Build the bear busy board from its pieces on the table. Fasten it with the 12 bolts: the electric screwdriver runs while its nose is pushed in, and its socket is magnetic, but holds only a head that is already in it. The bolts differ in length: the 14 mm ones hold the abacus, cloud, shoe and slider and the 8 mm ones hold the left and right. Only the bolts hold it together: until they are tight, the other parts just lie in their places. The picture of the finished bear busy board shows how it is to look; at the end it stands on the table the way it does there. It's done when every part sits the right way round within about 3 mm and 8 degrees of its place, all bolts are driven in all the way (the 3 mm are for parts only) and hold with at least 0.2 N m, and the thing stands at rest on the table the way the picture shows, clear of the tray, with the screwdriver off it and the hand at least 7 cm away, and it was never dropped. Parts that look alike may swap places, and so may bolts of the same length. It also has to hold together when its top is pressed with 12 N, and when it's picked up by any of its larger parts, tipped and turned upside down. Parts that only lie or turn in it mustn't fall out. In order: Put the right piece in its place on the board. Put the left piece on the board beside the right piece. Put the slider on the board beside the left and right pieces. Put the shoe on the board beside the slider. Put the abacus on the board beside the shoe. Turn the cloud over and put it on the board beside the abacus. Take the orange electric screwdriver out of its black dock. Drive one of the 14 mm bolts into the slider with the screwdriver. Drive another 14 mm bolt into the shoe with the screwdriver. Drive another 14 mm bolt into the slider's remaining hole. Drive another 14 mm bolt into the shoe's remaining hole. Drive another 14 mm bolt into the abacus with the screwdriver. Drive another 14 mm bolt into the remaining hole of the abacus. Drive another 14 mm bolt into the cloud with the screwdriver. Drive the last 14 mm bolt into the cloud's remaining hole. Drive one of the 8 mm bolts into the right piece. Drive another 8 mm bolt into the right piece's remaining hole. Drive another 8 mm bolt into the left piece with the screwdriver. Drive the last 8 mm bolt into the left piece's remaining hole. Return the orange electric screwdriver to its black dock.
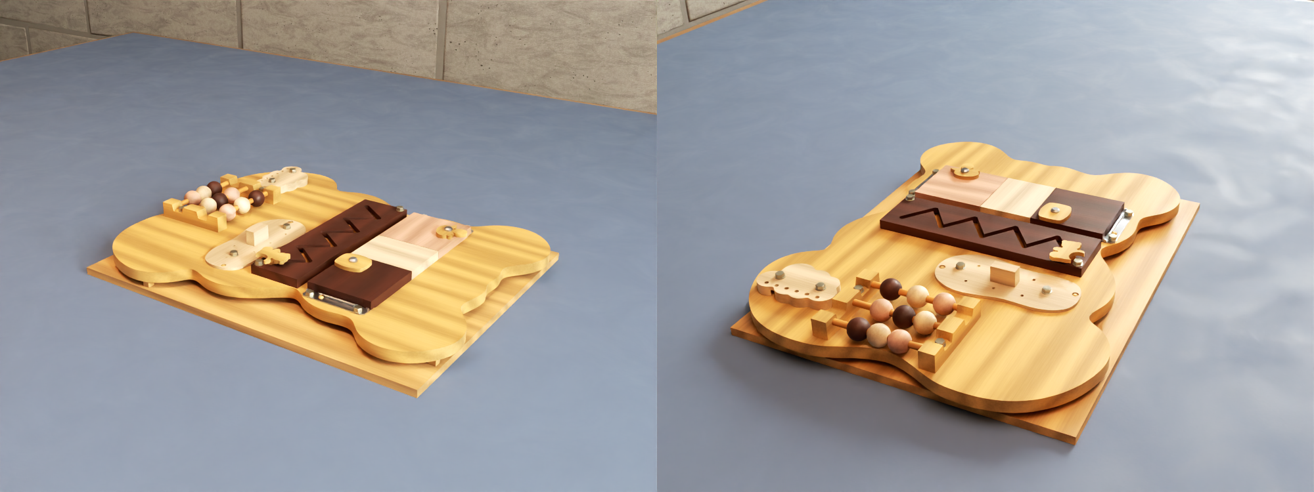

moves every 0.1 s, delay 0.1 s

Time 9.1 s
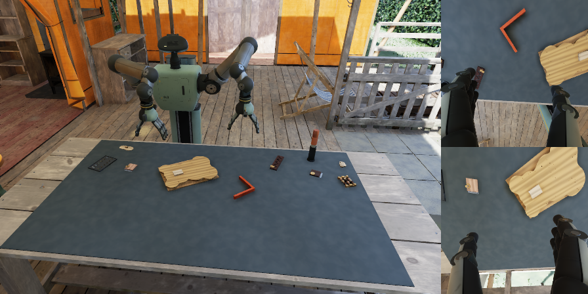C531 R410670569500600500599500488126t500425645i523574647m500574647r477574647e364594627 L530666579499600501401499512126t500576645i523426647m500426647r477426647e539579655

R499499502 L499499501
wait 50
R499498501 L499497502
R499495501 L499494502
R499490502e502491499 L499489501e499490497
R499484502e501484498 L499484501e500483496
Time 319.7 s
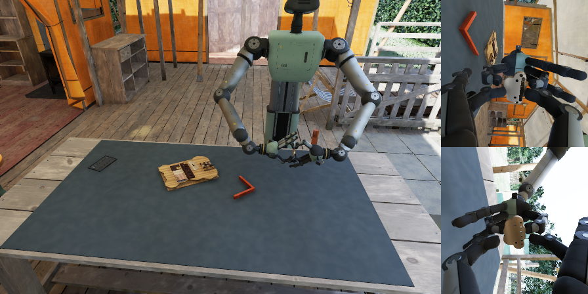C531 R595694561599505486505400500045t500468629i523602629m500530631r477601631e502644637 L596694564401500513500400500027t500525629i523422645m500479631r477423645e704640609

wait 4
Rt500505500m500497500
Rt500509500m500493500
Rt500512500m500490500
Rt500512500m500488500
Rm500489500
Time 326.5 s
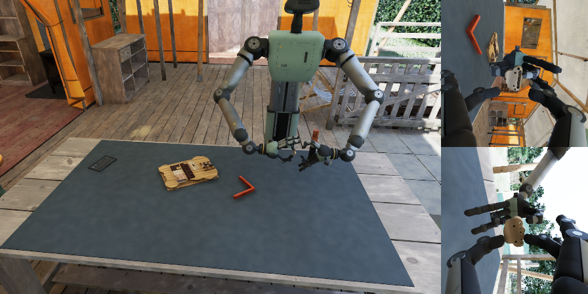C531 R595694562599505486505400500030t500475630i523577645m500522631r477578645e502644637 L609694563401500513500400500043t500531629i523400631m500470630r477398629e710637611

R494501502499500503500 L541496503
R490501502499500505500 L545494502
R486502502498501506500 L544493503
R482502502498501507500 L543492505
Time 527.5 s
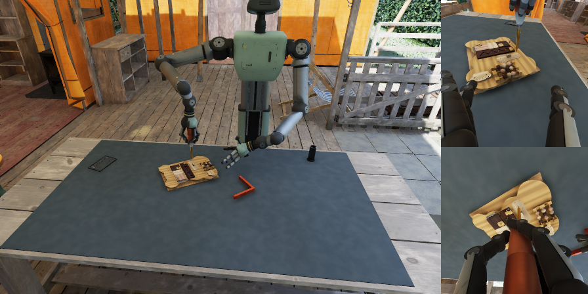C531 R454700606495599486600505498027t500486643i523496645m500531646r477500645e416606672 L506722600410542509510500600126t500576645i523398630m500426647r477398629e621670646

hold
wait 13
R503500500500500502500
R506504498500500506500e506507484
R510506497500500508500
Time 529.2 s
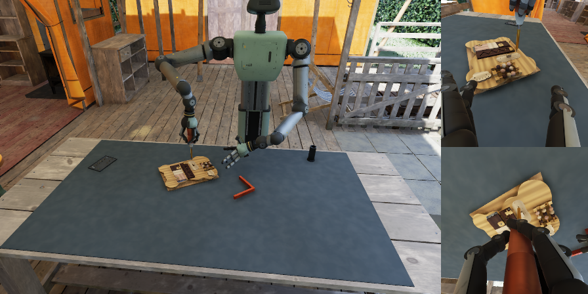C531 R454701606492599486600507498027t500486643i523496645m500531646r477500645e417608669 L506722600410542509510500600126t500576645i523398630m500426647r477398629e621669646

R512506498500500509500
R510505500500500507500e509509479
R505502501r500497499
R501500502
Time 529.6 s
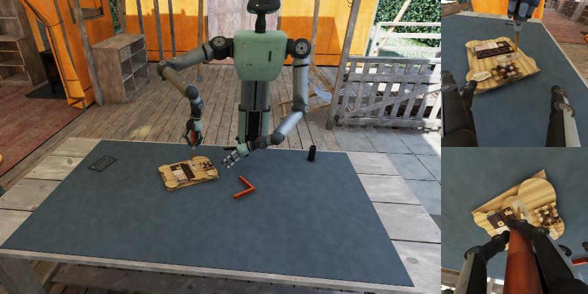C531 R458704605482597486598518498027t500486643i523496645m500531646r477500645e420611661 L506722600410542509510500600126t500576645i523398630m500426647r477398629e621669646

R500501503
R501500502
R503499500
R504498500
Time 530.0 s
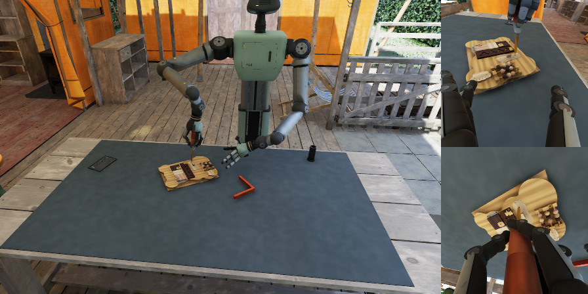C531 R458705605482597486598518498027t500486643i523496645m500531646r477500646e420612661 L506722600410542509510500600126t500576645i523398630m500426647r477398629e621669646

hold
hold
hold
R498498502500500499500
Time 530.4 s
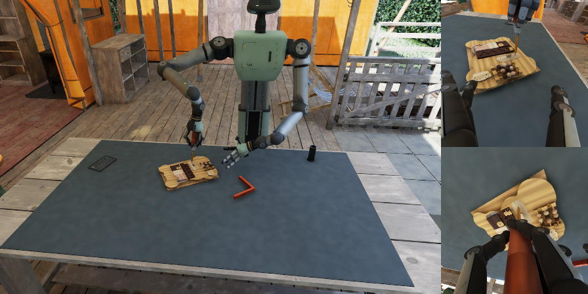C531 R458705605482597486598518498027t500486643i523496645m500531646r477500646e421612661 L506722600410542509510500600126t500576645i523398630m500426647r477398629e621669645

R494499501500500496500
R491499501500500492500
R488499501499500490500
R490498501499500492500
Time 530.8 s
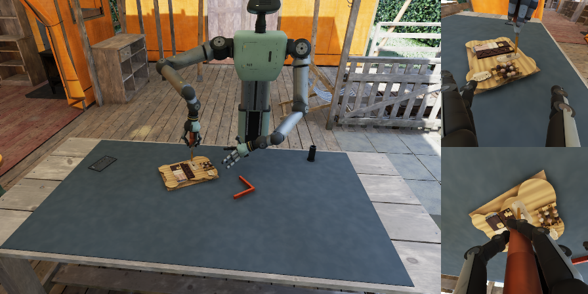C531 R455706605492599486600508498027t500486643i523496645m500531646r477500646e417608669 L506722600410542509510500600126t500576645i523398630m500426647r477398629e621669646

hold
R500498501r500498499
hold
hold
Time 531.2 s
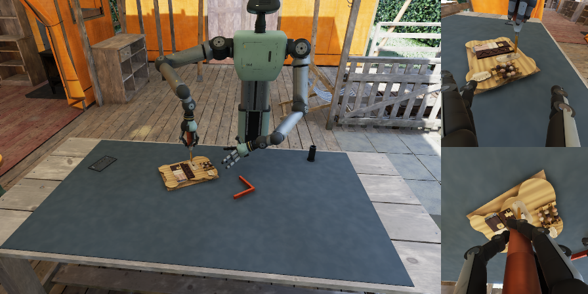C531 R453706605495599486600505498027t500486643i523496645m500531646r477500645e417607671 L506722600410542509510500600126t500576645i523398630m500426647r477398629e621669645

hold
hold
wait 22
R501499501
R501501501
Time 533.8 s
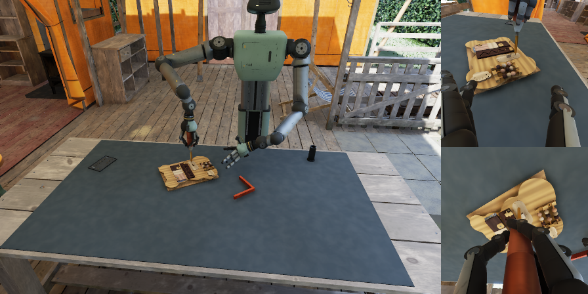C531 R453706605495599486600505498027t500486643i523496645m500531646r477500645e417607671 L506722600410542509510500600126t500576645i523398630m500426647r477398629e621669645

R501503501
R501504501
R501504501
R501504502
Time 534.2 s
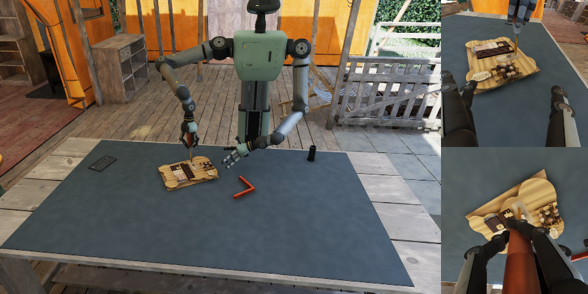C531 R453707605495599486600505498027t500486643i523496645m500531646r477500645e417608670 L506722600410542509510500600126t500576645i523398630m500426647r477398629e621669645

R501504502
hold
hold
hold
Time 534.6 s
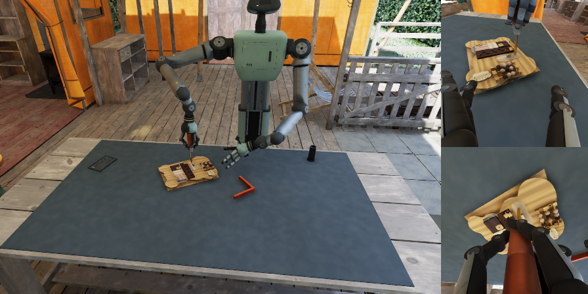C531 R453708605495599486600505498027t500486643i523496645m500531646r477500645e417608670 L506722600410542509510500600126t500576645i523398630m500426647r477398629e621669645

R500503502
hold
R500503502
hold
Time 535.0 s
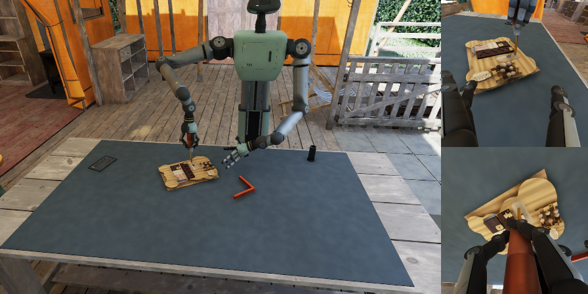C531 R453708605495599486600505498027t500486643i523496645m500531646r477500645e417608670 L506722600410542509510500600126t500576645i523398630m500426647r477398629e621669645

R501503502
hold
R500503502
R500504502
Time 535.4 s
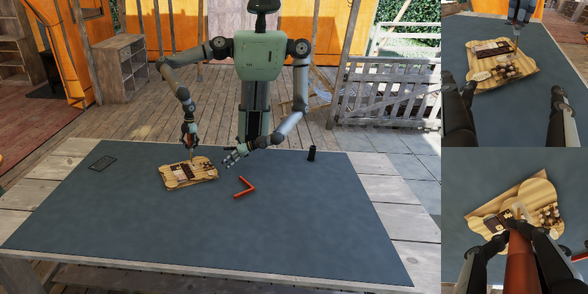C531 R453708605495599486600505498027t500486643i523496645m500531646r477500645e417608670 L506722600410542509510500600126t500576645i523398630m500426647r477398629e621669645

hold
R501503502
Ri500499500
hold
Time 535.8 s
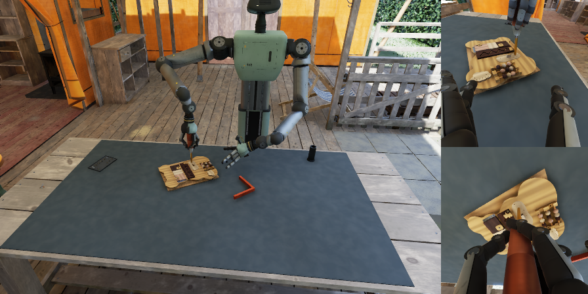C531 R453709605495599486600505498027t500486643i523496645m500531646r477500645e417608670 L506722600410542509510500600126t500576645i523398630m500426647r477398629e621669645

R500503502
hold
R500504502
hold
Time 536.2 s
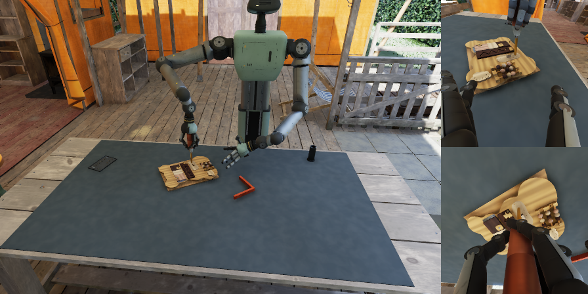C531 R453709605495599486600505498027t500486643i523496645m500531646r477500645e417608670 L506722600410542509510500600126t500576645i523398630m500426647r477398629e621669645

hold
hold
hold
hold
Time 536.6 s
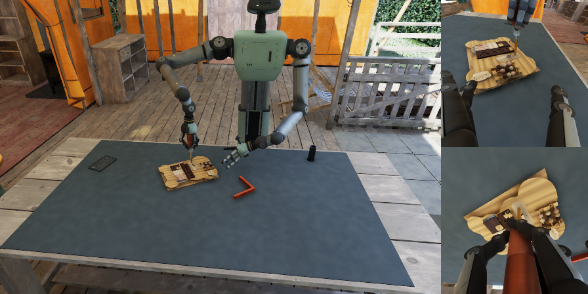C531 R453709605495599486600505498027t500486643i523496645m500531646r477500645e417608670 L506722600410542509510500600126t500576645i523398630m500426647r477398629e621669645

hold
hold
R501504502
hold
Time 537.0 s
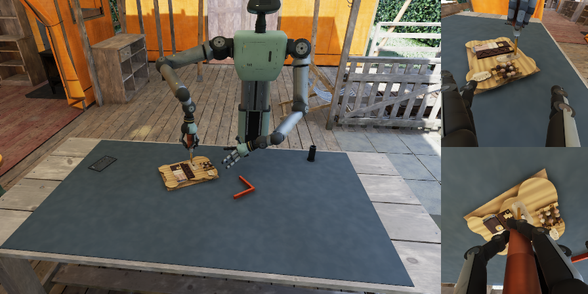C531 R453709605495599486600505498027t500486643i523496645m500531646r477500645e417608670 L506722600410542509510500600126t500576645i523398630m500426647r477398629e621669645

hold
hold
hold
hold
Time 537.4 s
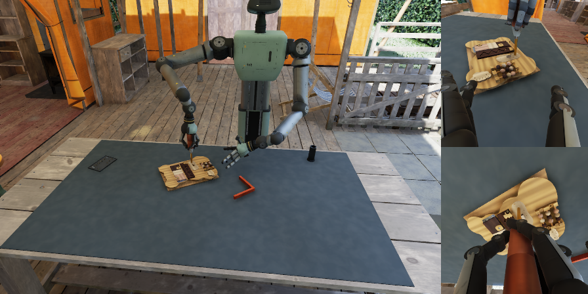C531 R453709605495599486600505498027t500486643i523496645m500531646r477500645e417608670 L506722600410542509510500600126t500576645i523398630m500426647r477398629e621669645

hold
R500504502
hold
hold
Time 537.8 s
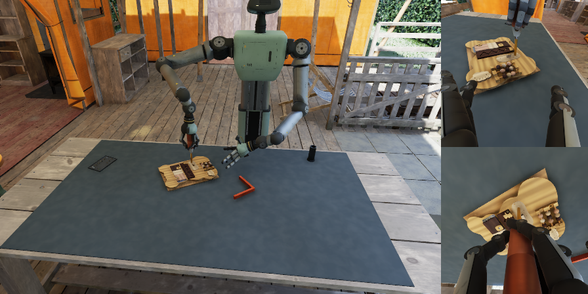C531 R453709605495599486600505498027t500486643i523496645m500531646r477500645e417608670 L506722600410542509510500600126t500576645i523398630m500426647r477398629e621669645

hold
hold
hold
R501504503
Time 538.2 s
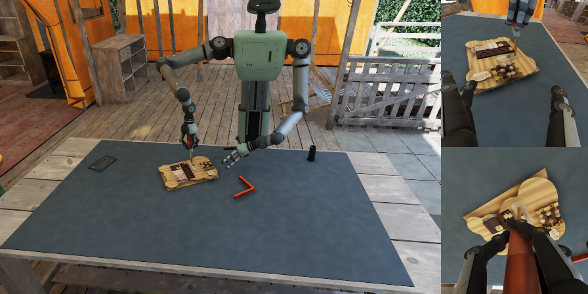C531 R453709605495599486600505498027t500486643i523496645m500531646r477500645e417608670 L506722600410542509510500600126t500576645i523398630m500426647r477398629e621669645

hold
hold
Rr500497499
Ri500501500
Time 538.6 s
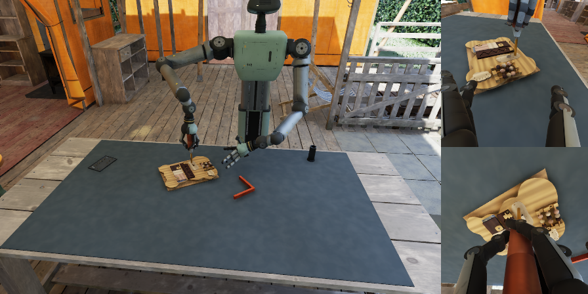C531 R453710605495599485600505498027t500486643i523495645m500531646r477500645e417608670 L506722600410542509510500600126t500576645i523398630m500426647r477398629e621669645

Ri500499499r500498499
hold
hold
Ri500499500
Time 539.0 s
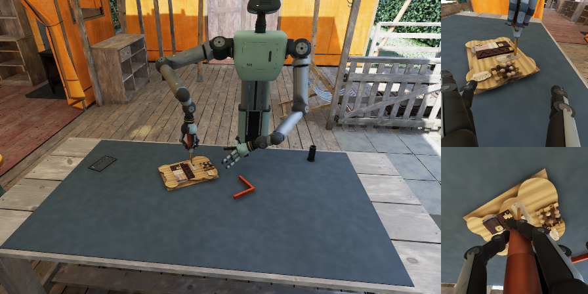C531 R453710605495599486600505498027t500486643i523496645m500531646r477499645e417608670 L506722600410542509510500600126t500576645i523398630m500426647r477398629e621669645

R500504502
hold
hold
hold
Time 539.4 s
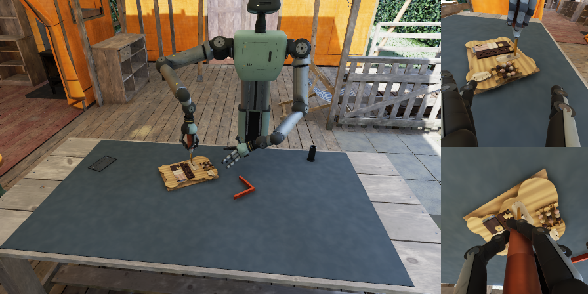C531 R453710605495599486600505498027t500486643i523496645m500531646r477499645e417608670 L506722600410542509510500600126t500576645i523398630m500426647r477398629e621669645

hold
hold
hold
hold
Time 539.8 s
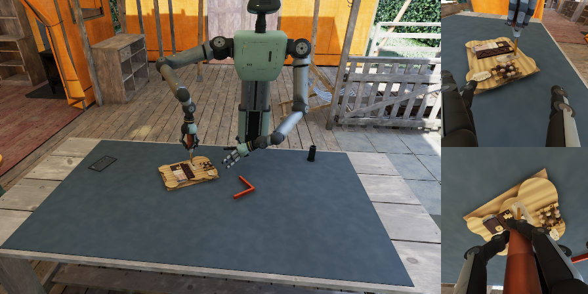C531 R453710605495599486600505498027t500486643i523496645m500531646r477499645e417608670 L506722600410542509510500600126t500576645i523398630m500426647r477398629e621669645

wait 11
Re509543519
hold
hold
hold
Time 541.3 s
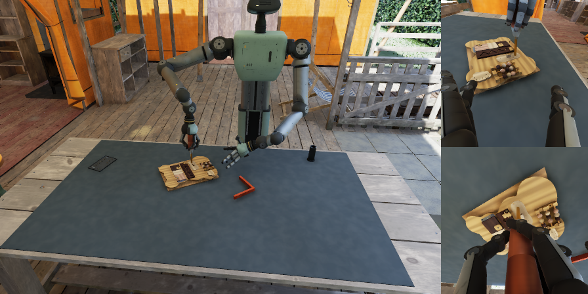C531 R454710605495599486600505498027t500486643i523495645m500531646r477499645e419618675 L506722600410542509510500600126t500576645i523398630m500426647r477398629e621670645

hold
hold
hold
hold
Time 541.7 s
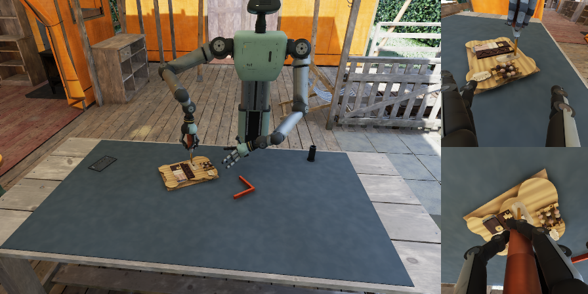C531 R453710605495599486600505498027t500486643i523495645m500531646r477499645e419619675 L506722600410542509510500600126t500576645i523398630m500426647r477398629e621670645

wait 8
R501503502
R501499502
R499497501501500499500
R495498499502500496500
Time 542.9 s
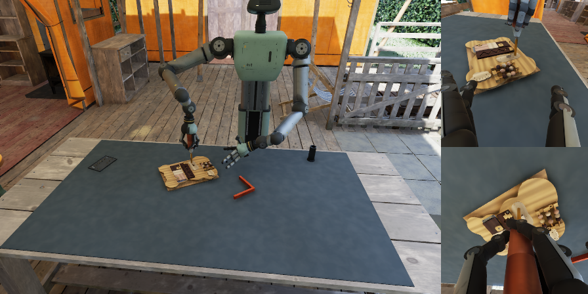C531 R453709605495599486600504498027t500486643i523496645m500531646r477499645e419618675 L506722600410542509510500600126t500576645i523398630m500426647r477398629e621670645

R490501497504500492500
R485502495506500488500
R482503493507501485500
R482506493507501484500
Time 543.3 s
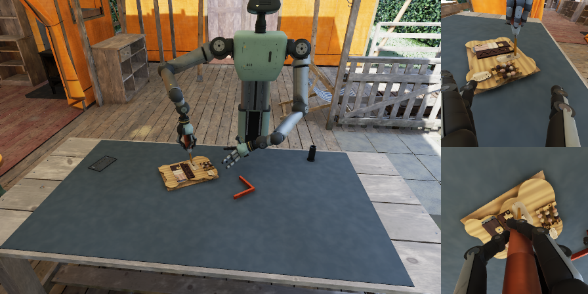C531 R449709603510599493599490498028t500486643i523496645m500531646r477499645e419617674 L506722600410542509510500600126t500576645i523398630m500426647r477398629e621670645

R483507494506500485500e506506483
R487506495505500488500e506503480
R490505497505500491500e505501480
R496500500503500495500r500499500
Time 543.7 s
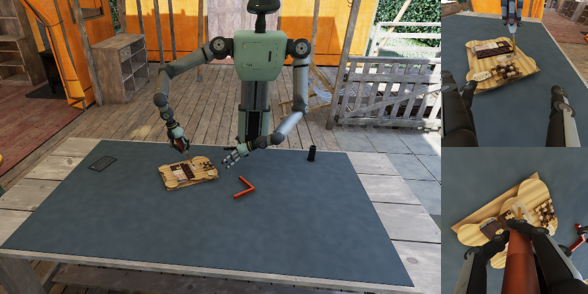C531 R442712600531595502595469495028t500486643i523495645m500531646r477499645e421618667 L506722600410542509510500600126t500576645i523398630m500426647r477398629e621670646

R499494502e499494497
R500485501
R501477500r500498499e495484500
R501475500
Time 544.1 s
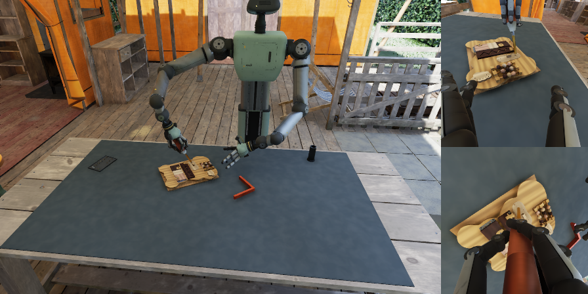C531 R441708600534594503594466495028t500486643i523496645m500531646r477499646e419614666 L506722600410542509510500600126t500576645i523398630m500426647r477398629e621670646

R500479501e496486500
R501488501
hold
hold
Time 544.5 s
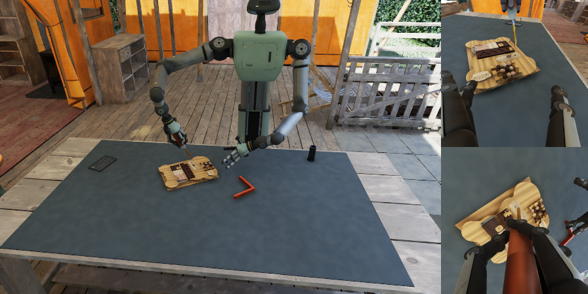C531 R441702600534594503594466495028t500486643i523496645m500531646r477499645e418610667 L506722600410542509510500600126t500576645i523398630m500426647r477398629e621670646

R501498501
hold
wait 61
B500496500
B500489500
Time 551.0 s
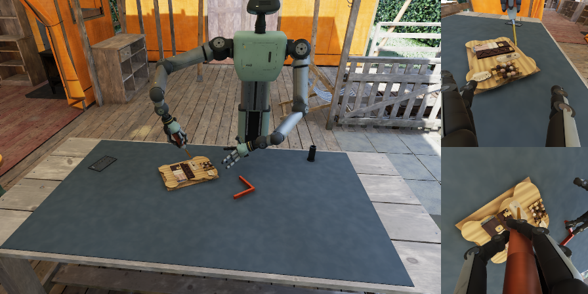C531 R441702600534594503594466495028t500486643i523496645m500531646r477499645e418610667 L506722600410542509510500600126t500576645i523398630m500426647r477398629e621670646

B500482500
B500476500
B500469500
B501464501
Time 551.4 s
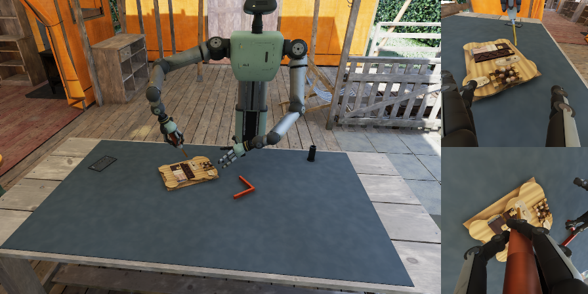C531 R432702601534594503594467495028t500486643i523496645m500531646r477499645e407610668 L497722601410542509510500600126t500576645i523398630m500426647r477398629e610670647

B501459501
B500454500
B500449500
B501446500
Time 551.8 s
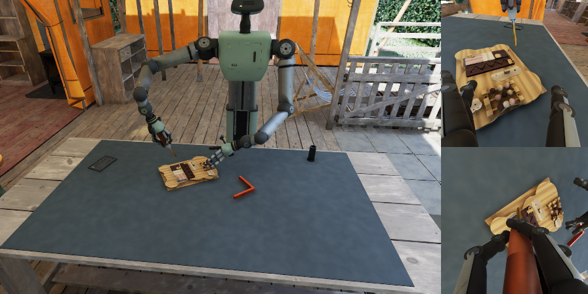C531 R414702602534594503594467495028t500486643i523496645m500531646r477499645e387610669 L479722603410542509509500600126t500576645i523398630m500426647r477398629e590670648

B501443501
B501440501
B501438500
B500437500
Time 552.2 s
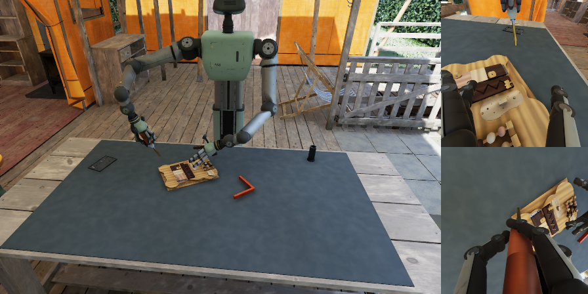C531 R388702604534594503594466495028t500486643i523496645m500531646r477499645e361610671 L453722605410542508509500600126t500576645i523398630m500426647r477398629e564670650

B500438501
B501438501
B501438500
B500440500
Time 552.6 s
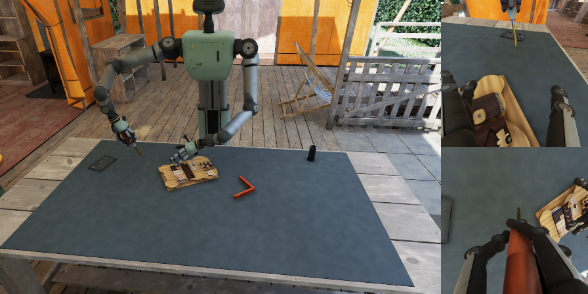C531 R360702606534594503594466495028t500486643i523496645m500531646r477499645e334610673 L425722607410542508509500600126t500576645i523398630m500426647r477398629e537670653

B500442500
B501446501
B501450501
B501454500
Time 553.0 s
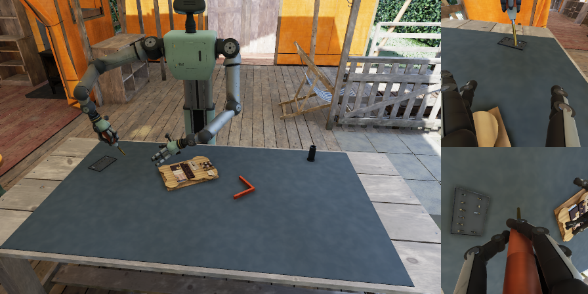C531 R335702608534594503594466495028t500486643i523496645m500531646r477499645e309610675 L400722609410542508509500600126t500576645i523398630m500426647r477398629e513670655

B500459500
B500464500
B500470500
B500476500
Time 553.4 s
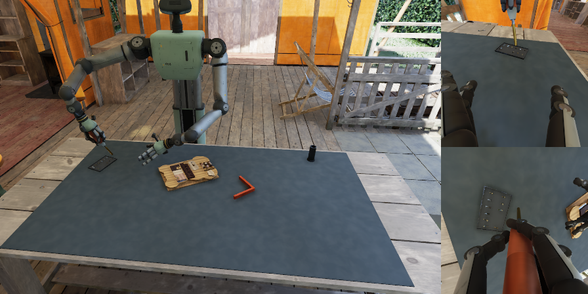C531 R318702609534594503594466495028t500486643i523496645m500531646r477499645e293610676 L383722610410542508509500600126t500576645i523398630m500426647r477398629e497670656

B500483501
B501490500
hold
hold
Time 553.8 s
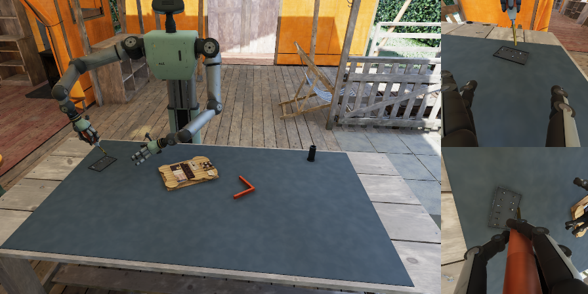C531 R311702610534594504594466495028t500486643i523496645m500531646r477499645e288610677 L376722611410542508509500600126t500576645i523398630m500426647r477398629e492670657

hold
hold
hold
hold
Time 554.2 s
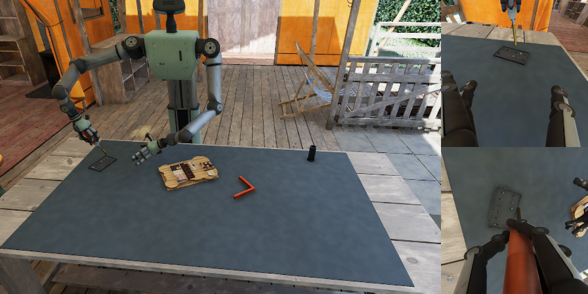C531 R312702610534594504594466495028t500486643i523496645m500531646r477499645e288610676 L377722610410542508509500600126t500576645i523398630m500426647r477398629e492670656

hold
hold
hold
hold
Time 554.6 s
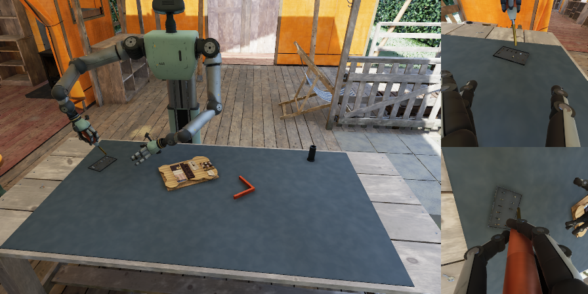C531 R312702610534594504594466495028t500486643i523496645m500531646r477499645e288610677 L377722610410542508509500600126t500576645i523398630m500426647r477398629e491670656

hold
hold
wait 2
R502498501500501501500
R503497502500503502500
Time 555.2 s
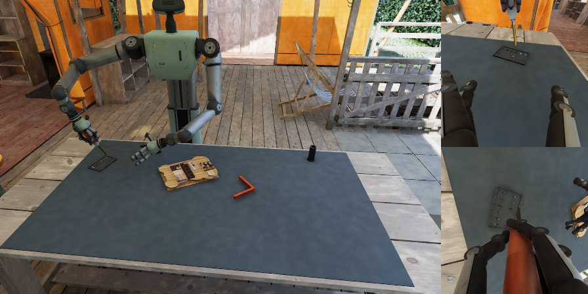C531 R312702610534594503594466495028t500486643i523496645m500531646r477499645e288610677 L377722610410542508509500600126t500576645i523398630m500426647r477398629e491670656

R504497502500506504500e498495502
R507496503501511508500
R509496503501517511500
R512497504500523515500
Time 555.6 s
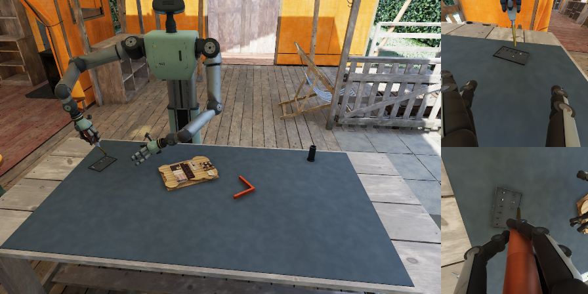C531 R313701610525597501595475482028t500486643i523496645m500531646r477499645e287608679 L377722610410542508509500600126t500576645i523398630m500426647r477398629e491670656

R514497505500526517500
R514498504498526516500
R512500504497524514500
R510504503497520512500e505506486
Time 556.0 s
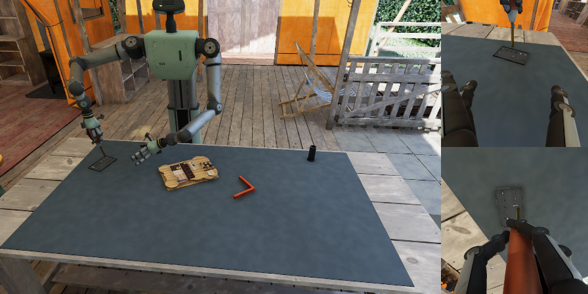C531 R318702611500600494585497448028t500486643i523496645m500531646r477499645e288610678 L377722610410542508509500600126t500576645i523398630m500426647r477398629e491670656

R508506503498516509500e506503483
R506507501498511506500
R504507502499506504500
R503505502
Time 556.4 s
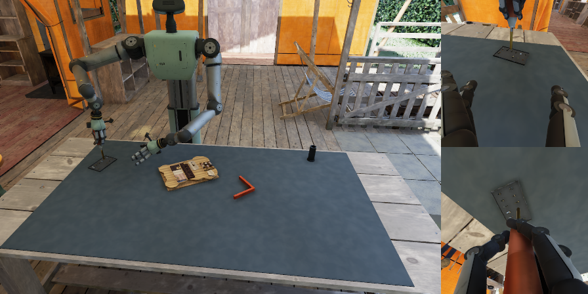C531 R320705612486599492572505431028t500486643i523496645m500531646r477499645e290612673 L377722610410542508509500600126t500576645i523398630m500426647r477398629e491670656

R502502502
hold
hold
hold
